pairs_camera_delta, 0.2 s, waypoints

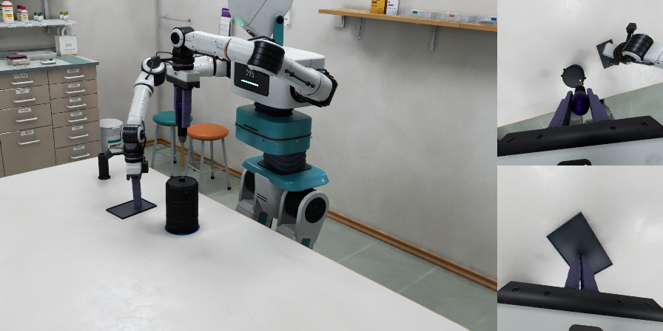R -389 137 1857, 0 94 35, -12 -35 93, 4. L -207 -137 1651, -6 94 34, -57 -31 76, 35. Base. Camera 805, 4 -94 -35

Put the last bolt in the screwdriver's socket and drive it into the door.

R: position x=-1 y=+1 z=+0 rotation rx=+0.1 ry=+0.0 rz=+0.2 grip=-4 | L: position x=+0 y=-1 z=+0 rotation rx=+0.2 ry=+0.0 rz=-0.7 grip=-35 | base forward=+0 left=+0 turn_left=+0.0
